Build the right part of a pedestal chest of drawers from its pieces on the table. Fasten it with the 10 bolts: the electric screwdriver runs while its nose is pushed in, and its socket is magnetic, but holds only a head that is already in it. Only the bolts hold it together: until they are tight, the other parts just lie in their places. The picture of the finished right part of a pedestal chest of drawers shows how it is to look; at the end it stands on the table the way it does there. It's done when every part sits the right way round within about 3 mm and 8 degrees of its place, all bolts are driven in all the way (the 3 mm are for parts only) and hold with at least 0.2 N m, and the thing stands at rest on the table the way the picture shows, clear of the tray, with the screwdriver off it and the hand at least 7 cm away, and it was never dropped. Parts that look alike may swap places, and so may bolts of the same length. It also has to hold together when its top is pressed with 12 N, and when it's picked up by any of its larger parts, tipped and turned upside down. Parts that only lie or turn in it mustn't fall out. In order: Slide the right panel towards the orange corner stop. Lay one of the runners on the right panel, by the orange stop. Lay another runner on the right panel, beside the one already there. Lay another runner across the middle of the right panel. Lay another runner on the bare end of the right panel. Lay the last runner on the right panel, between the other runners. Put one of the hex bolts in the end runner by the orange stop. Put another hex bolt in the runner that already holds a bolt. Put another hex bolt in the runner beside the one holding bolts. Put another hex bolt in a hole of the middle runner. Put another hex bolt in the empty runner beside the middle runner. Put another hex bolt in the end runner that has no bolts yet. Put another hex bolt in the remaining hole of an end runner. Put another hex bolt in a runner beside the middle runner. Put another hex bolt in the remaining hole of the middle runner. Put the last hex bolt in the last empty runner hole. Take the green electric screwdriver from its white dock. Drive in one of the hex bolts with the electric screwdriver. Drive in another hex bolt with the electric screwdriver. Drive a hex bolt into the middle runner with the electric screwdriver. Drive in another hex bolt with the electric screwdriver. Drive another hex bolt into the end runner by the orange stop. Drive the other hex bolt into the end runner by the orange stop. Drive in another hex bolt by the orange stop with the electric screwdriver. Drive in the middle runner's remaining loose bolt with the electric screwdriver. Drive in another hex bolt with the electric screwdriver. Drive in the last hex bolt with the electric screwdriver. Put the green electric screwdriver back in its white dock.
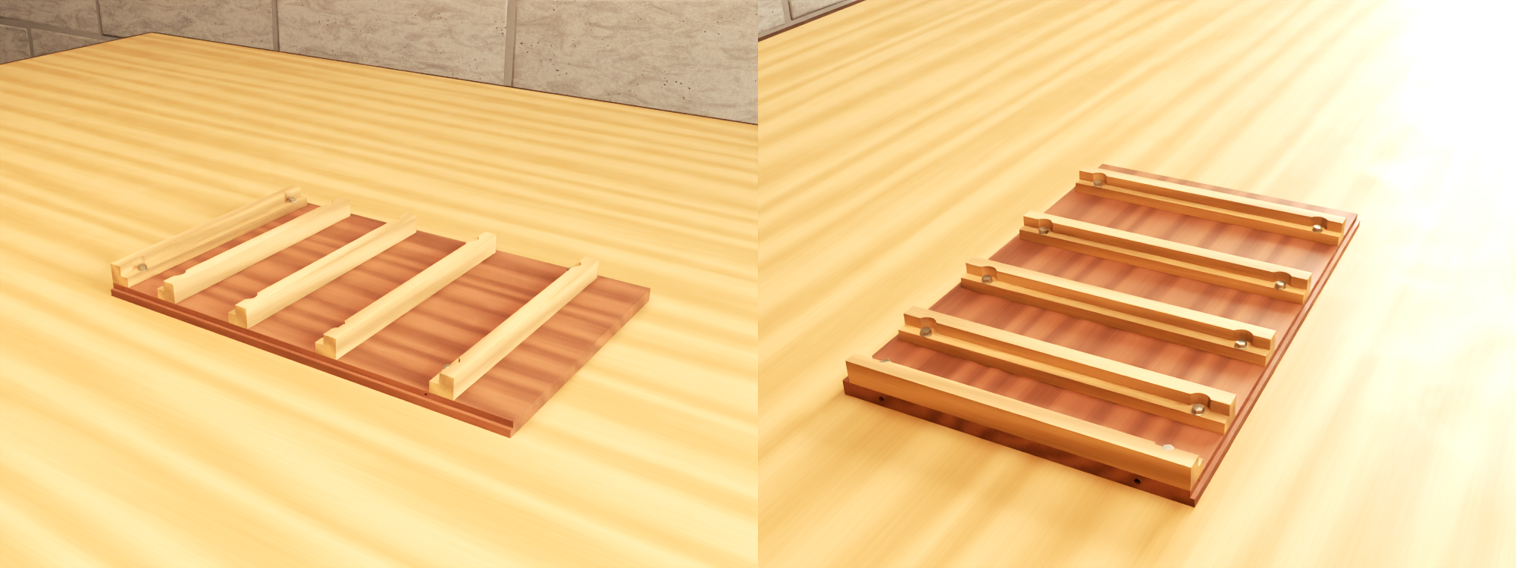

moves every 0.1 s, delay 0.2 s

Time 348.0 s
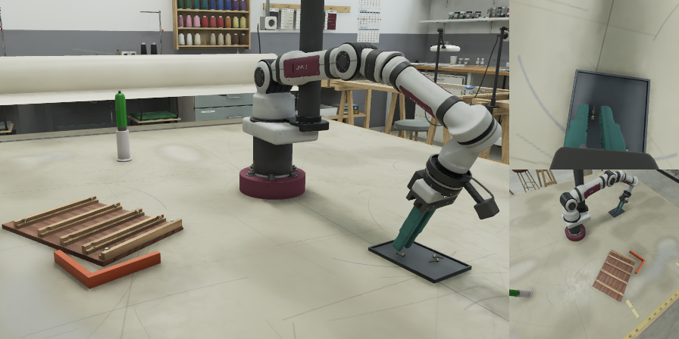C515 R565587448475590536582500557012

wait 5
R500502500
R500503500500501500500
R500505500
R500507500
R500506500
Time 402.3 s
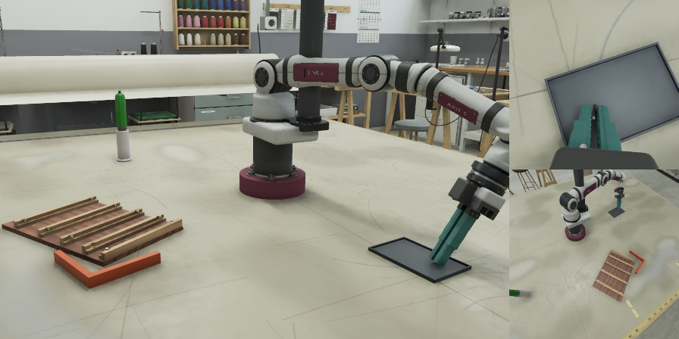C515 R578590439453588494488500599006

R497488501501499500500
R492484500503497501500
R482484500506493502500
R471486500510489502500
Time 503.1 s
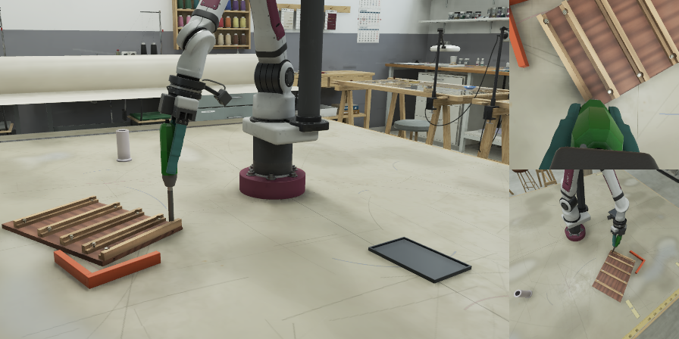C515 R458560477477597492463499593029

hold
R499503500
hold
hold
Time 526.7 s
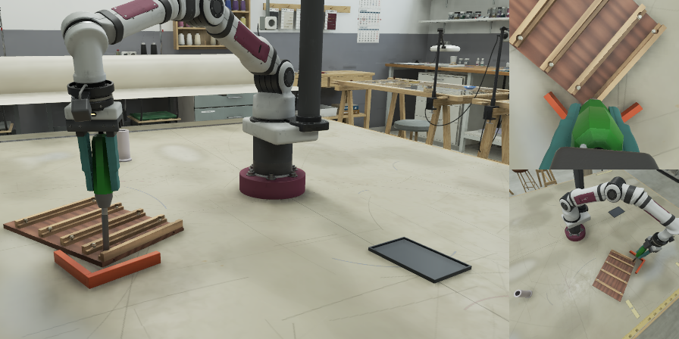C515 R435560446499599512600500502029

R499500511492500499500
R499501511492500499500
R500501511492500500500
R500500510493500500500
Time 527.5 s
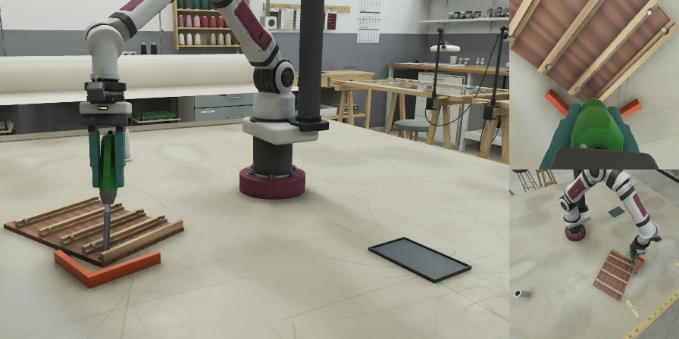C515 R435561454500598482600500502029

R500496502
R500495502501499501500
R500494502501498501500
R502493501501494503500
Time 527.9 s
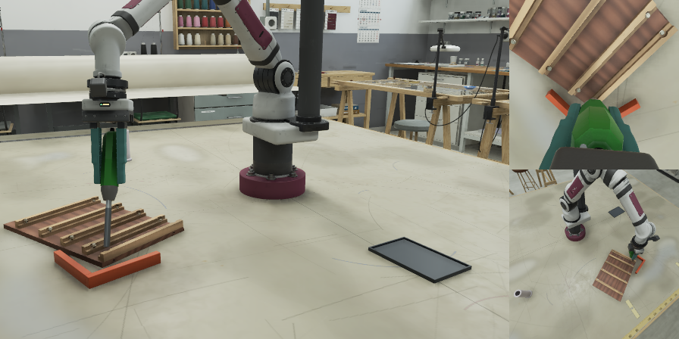C515 R435560455501598480600500502029

R502492500501489506500
R502492499503482510500
R502494498504477513500
R503496497506473515500
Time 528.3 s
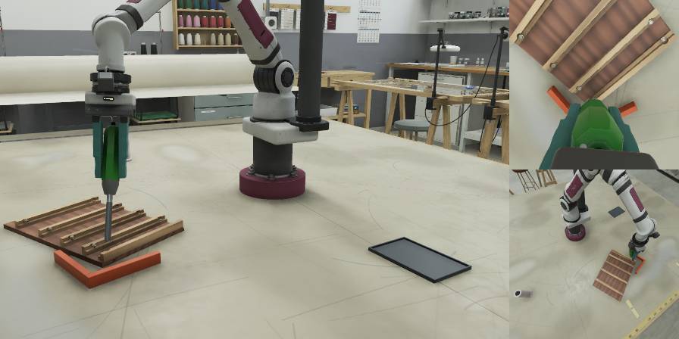C515 R435557456496598482599507515029

R503497496507471516500
R503496496508471515500
R504496496509471515500
R504496495511472515500
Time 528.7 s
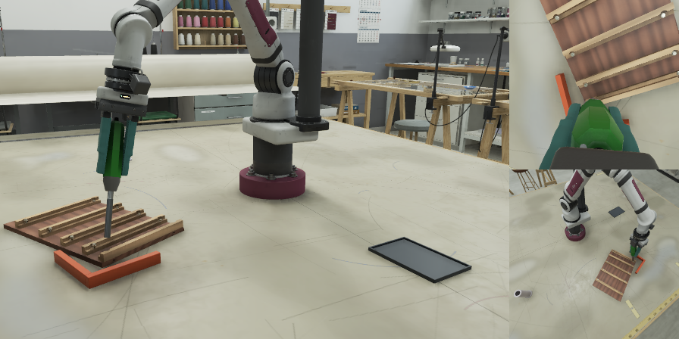C515 R436556455482597485584523550029

R503496495512472514500
R503496495514472514500
R504496495515473514500
R505496494515474513500
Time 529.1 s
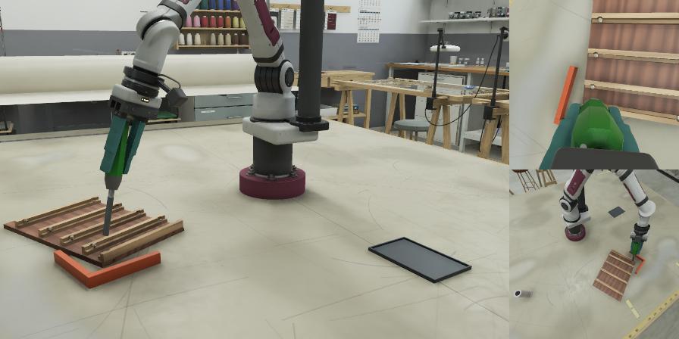C515 R438554452465593489548528583029

R504497494515476512500
R503499496514480510500
R502501497511484508500
R501501497507490505500
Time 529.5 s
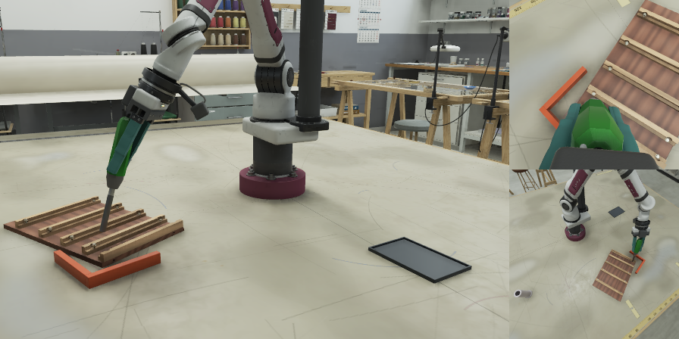C515 R440553450449585493503509600029

R501501498503496503500
hold
hold
hold
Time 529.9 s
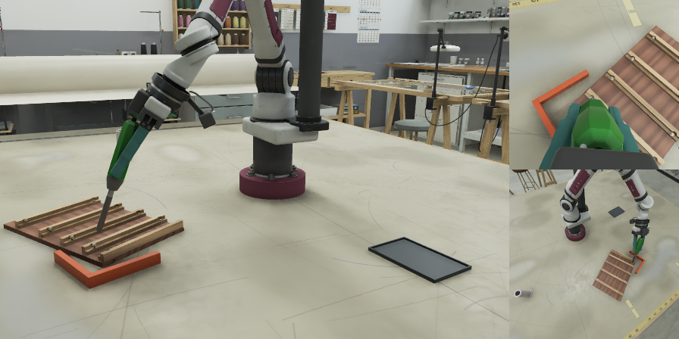C515 R441554449443582494490500599029

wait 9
R500500500
R499502500
R498506499
R497509498
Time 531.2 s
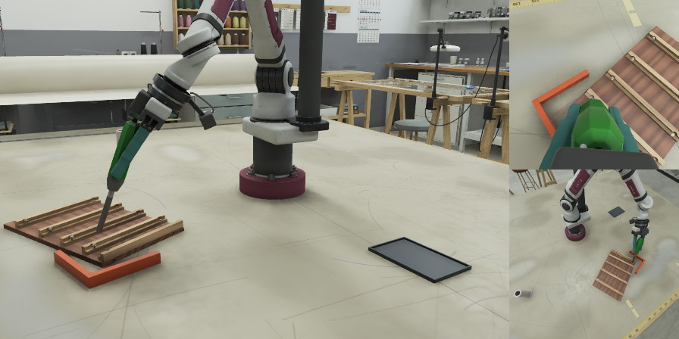C515 R440554449443582494490500599029

R496510498
R496509499500501499500
R497506499
R498502499
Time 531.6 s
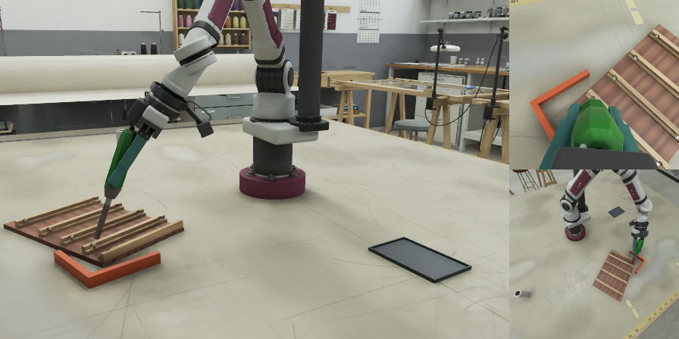C515 R439557448443582494490500599029

R498500499
R498499499
R496498499500500498500
R495498498500499496500
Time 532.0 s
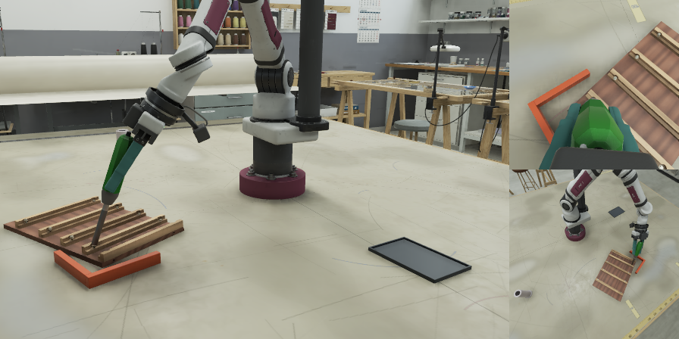C515 R438559448444583495491500600029

R494498498500500495500
R494498499500500495500
R494497499499500495500
R494497499500500495500
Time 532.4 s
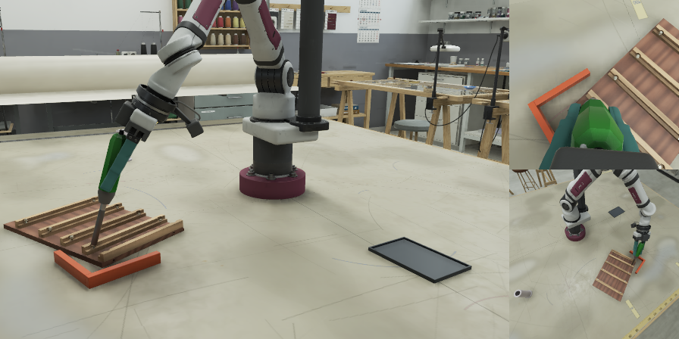C515 R436559447449586496491499600029

R494498499500500494500
R494499499500499494500
R494499499500499494500
R494499499500500494500
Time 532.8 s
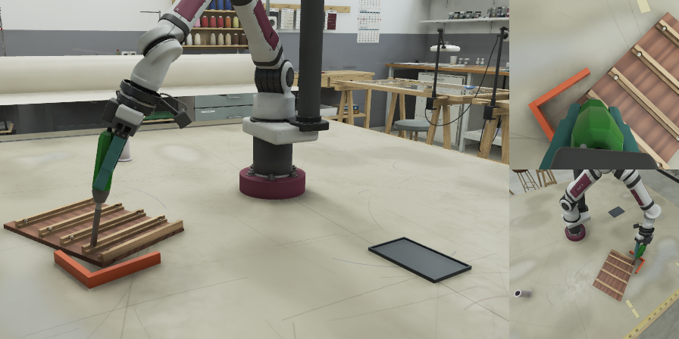C515 R433558447458591497491500600029

R493499499500500495500
R494499498500500495500
R495499498499500495500
R496499499499500495500
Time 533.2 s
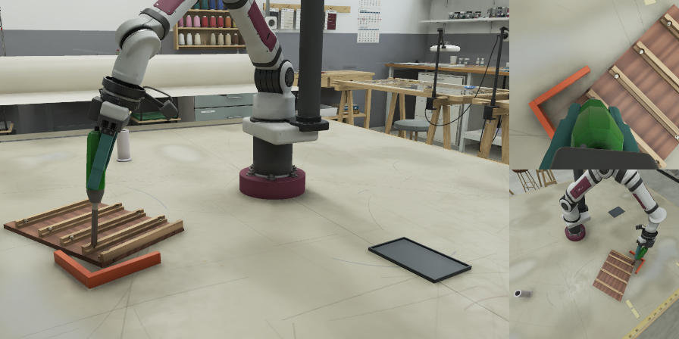C515 R431558447467594497490499600029

R496499499499500496500
R497499500499500498500
hold
hold
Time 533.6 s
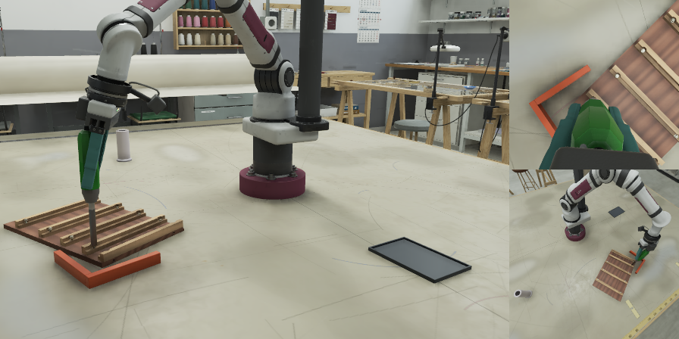C515 R429558446474597498491500600029

hold
hold
hold
hold
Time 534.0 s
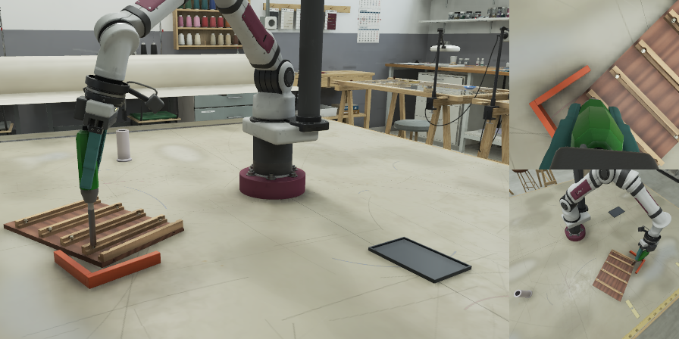C515 R428558447474597498491500600029

hold
hold
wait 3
R500500500
hold
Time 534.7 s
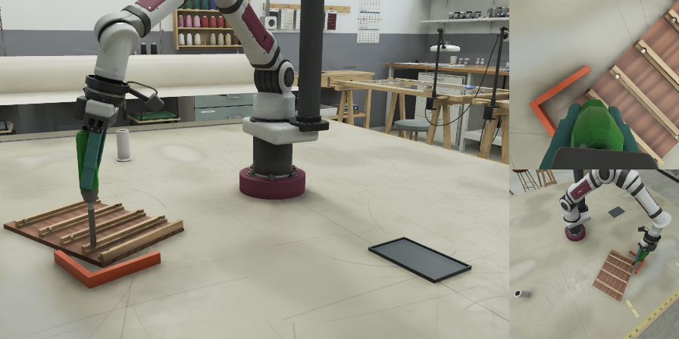C515 R428558447474597498491500600029

R500501500
R499503500
R499504500
R500505500500500500500
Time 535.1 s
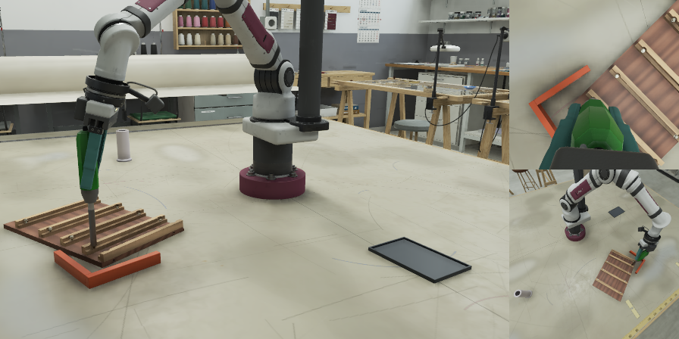C515 R429558447475597498491500600029

R500505499
R500505499
R500505500
hold
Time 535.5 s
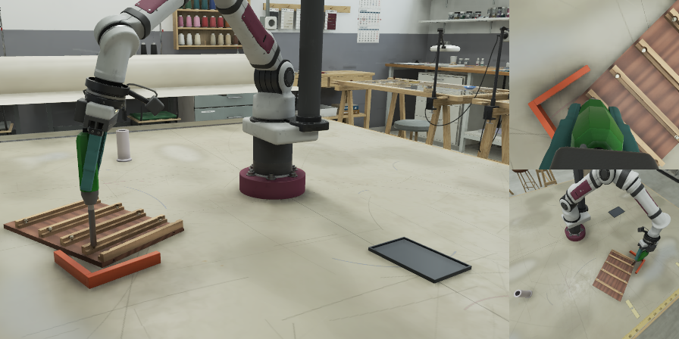C515 R428559447475597498491500600029

hold
hold
hold
R500504500
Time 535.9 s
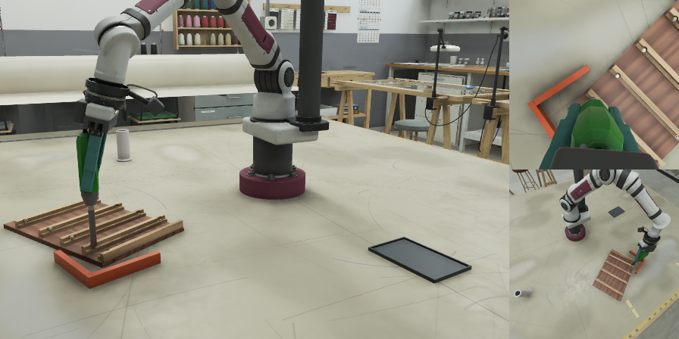C515 R428559447475597498491500600029

hold
R500505500
hold
hold
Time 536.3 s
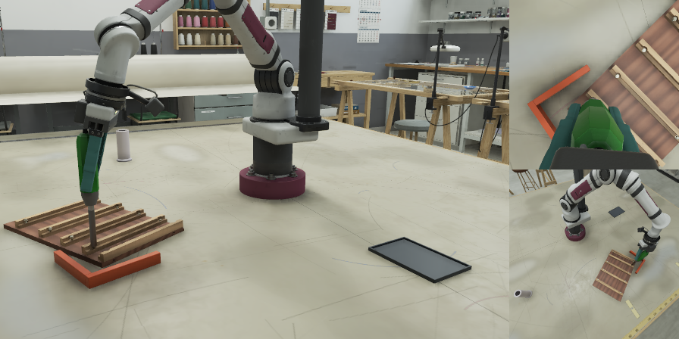C515 R429559447475597498491500600029

hold
R500504501
hold
hold
